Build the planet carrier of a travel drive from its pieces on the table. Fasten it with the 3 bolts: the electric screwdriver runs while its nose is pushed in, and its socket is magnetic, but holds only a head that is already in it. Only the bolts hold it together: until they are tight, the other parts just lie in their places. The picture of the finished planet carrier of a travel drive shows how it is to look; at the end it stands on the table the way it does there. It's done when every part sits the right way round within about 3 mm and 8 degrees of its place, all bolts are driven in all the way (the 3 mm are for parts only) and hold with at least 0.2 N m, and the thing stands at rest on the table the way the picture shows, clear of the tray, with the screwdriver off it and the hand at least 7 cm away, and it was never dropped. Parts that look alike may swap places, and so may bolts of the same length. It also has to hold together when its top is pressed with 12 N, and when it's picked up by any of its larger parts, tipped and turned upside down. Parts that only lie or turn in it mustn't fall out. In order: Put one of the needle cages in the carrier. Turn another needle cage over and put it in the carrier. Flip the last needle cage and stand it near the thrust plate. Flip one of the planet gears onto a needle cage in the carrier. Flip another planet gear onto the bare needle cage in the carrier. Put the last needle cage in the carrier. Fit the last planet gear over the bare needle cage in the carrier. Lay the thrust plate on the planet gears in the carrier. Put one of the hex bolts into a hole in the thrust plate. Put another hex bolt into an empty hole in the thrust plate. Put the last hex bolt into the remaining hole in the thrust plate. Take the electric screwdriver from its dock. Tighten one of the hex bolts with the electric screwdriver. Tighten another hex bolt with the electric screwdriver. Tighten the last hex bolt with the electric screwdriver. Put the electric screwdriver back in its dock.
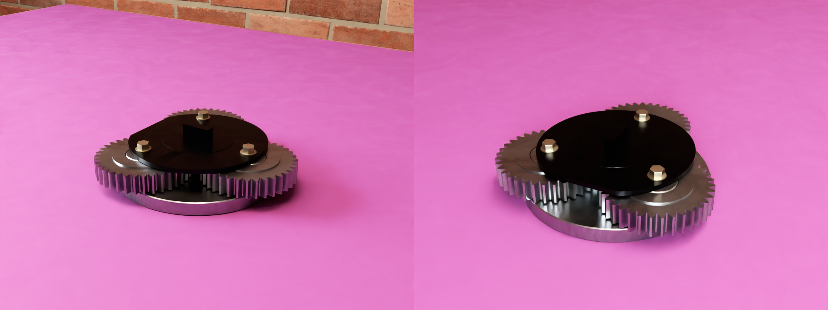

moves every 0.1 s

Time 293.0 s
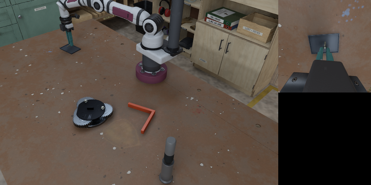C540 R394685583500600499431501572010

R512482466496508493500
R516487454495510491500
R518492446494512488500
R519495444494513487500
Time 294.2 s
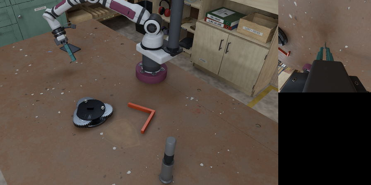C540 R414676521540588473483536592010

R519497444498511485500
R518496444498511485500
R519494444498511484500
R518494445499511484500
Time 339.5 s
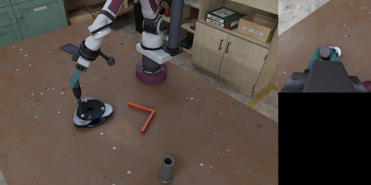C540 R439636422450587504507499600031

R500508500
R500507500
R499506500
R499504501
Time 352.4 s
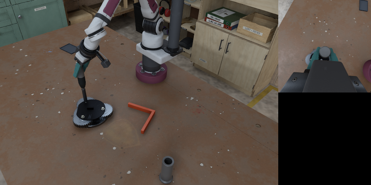C540 R439643447458586528556500583031

hold
hold
R500503501
hold
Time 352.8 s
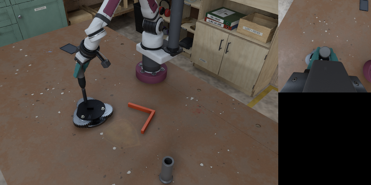C540 R439643447458587528555500583031

R500503500
R500503500
hold
R500504501
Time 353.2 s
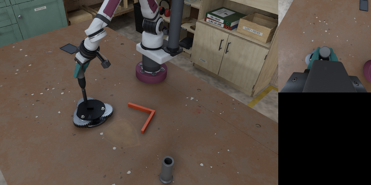C540 R439643447458586528556500583031

hold
hold
R500503500
R500504500
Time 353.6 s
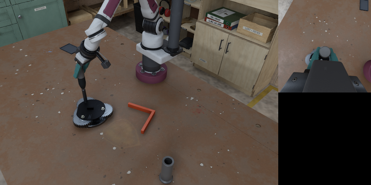C540 R439644447458586528556500583031

hold
hold
R500503500
R500504500
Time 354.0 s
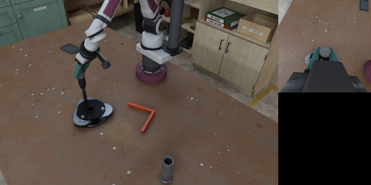C540 R439644447458586528556500583031

hold
hold
hold
hold
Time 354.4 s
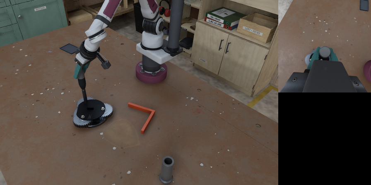C540 R439644447458586528555500583031

hold
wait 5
R499501500
R499498499
R500495500
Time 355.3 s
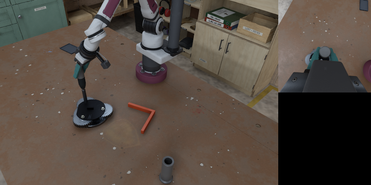C540 R439644447459586528556499583031

R500491499
R500485499499499499500
R502482492500496497500
R505483484501490495500
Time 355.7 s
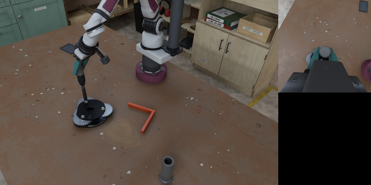C540 R439640446459587527555500584031

R509487472502483492500
R513490461502476488500
R518493453502470486500
R522495450501468486500
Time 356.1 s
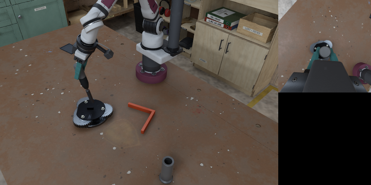C540 R444635431467593518524489596031

R525496449499467488500
R527496450498467488500
R529496451498467490500
R530496452497468491500
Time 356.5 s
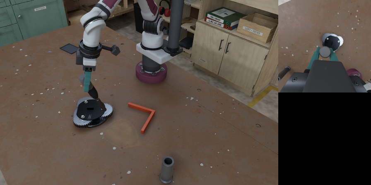C540 R453633413477597506483489598031

R532495454496469492500
R535494456495469493500
R537494459495469494500
R538494461494469495500
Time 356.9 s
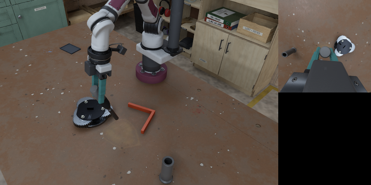C540 R469631392488599492437499578031

R540492461493469495500
R541490461492469496500
R543490462491470497500
R545491465490470498500
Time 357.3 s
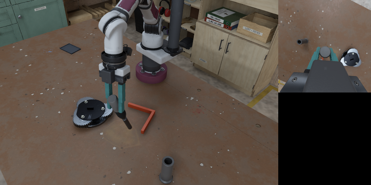C540 R485628376499598480411509544031

R547489468489469500500
R548487471489469501500
R549487473488469501500
R549489473486468502500
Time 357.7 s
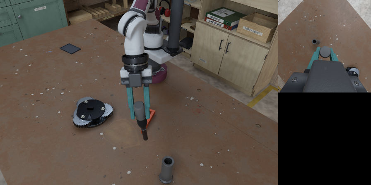C540 R502624365508595469401511506031

R547492476486470503500
R544494480487473503500
R535497486489479503500
R524500492492486502500
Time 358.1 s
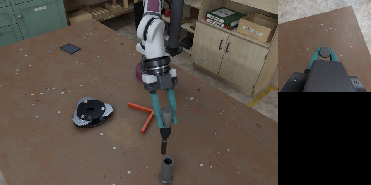C540 R522621355520588457408502462031

R514502497496493501500
R506504500
R501503500499499500500
R500501500
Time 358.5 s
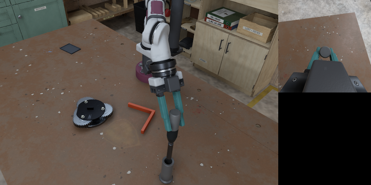C540 R526622355522586455410500456031

R500499500500500500500
hold
hold
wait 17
R500501501
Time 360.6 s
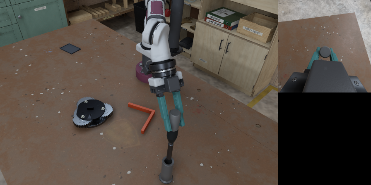C540 R526622355522586455410500456031

R500503501
R500508501
R500513501
R500521500
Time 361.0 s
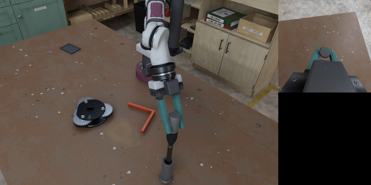C540 R526625355522586455410500456031

R499527500
R499530500
R499530500
R499529501
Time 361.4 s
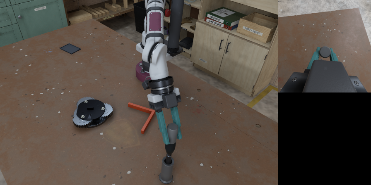C540 R526638355522586455410500456031

R499526502
R500520502
R501516502
R501512501
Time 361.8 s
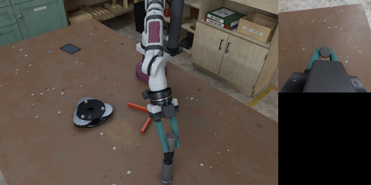C540 R526647355522586455410500456031

R500509501
R500507501
R500505500
R500504500
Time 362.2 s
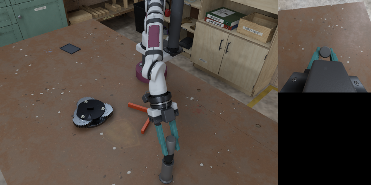C540 R526650355522586455410500456031

hold
R499502501
hold
hold
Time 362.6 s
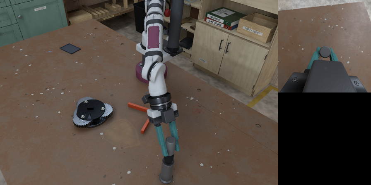C540 R526651355523586454410500456031

hold
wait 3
R500501501501500501524
hold
hold
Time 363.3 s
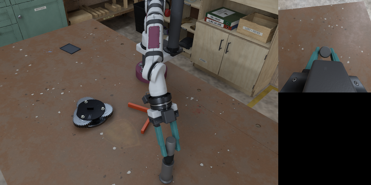C540 R526651355522586454410500456036

R499501501
hold
hold
R500498500
R501495500
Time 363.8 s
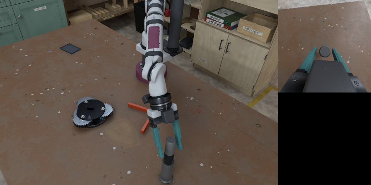C540 R526651355522586455410500456055

R501487499
R501475500
R500466500
R499462499
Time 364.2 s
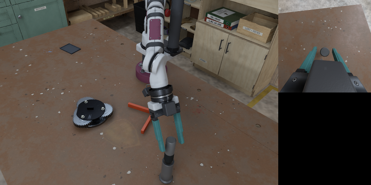C540 R526644355522586455410500456055

R500465499
R501473499
R501484500
hold
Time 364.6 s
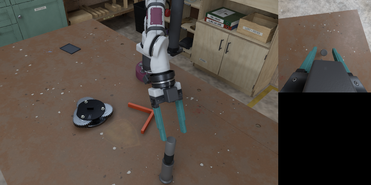C540 R526631355522587455410500456055

hold
R500500499
hold
R500500500
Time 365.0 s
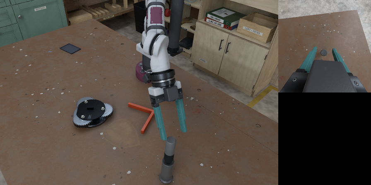C540 R526630355522587455410500456055

hold
hold
hold
hold
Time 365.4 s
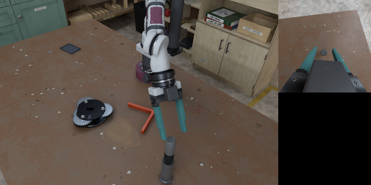C540 R526630355522586455410500456055

hold
hold
hold
hold
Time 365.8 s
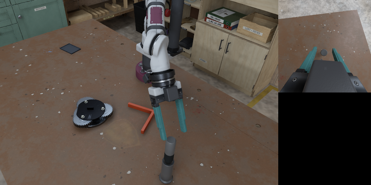C540 R526630355522586455410500456055

done
